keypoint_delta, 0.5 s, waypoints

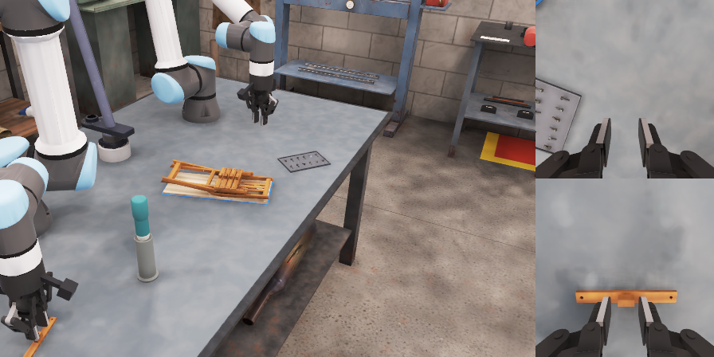R -418 724 669, 0 100 0, -13 0 -99, 28. L -5 641 1488, -1 100 0, -75 -1 67, 28. Camera 772, 2 51 86, 100 -3 0

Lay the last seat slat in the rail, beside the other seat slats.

R499516498502500500502500500 L500500500
